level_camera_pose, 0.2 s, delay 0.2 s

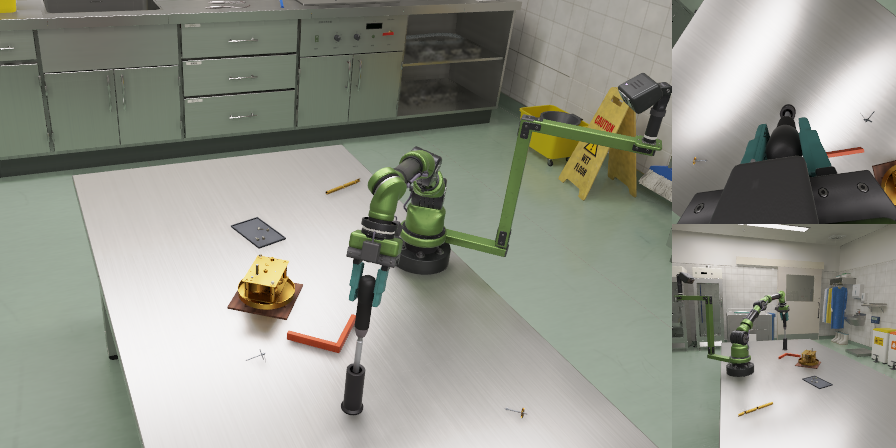R 110 799 1122, -12 93 -34, -95 -1 32, 36. Camera 1079, 3 50 87, 100 -7 0
R528700531488593466405499532036

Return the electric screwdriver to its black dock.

R527707529489594468405499532000
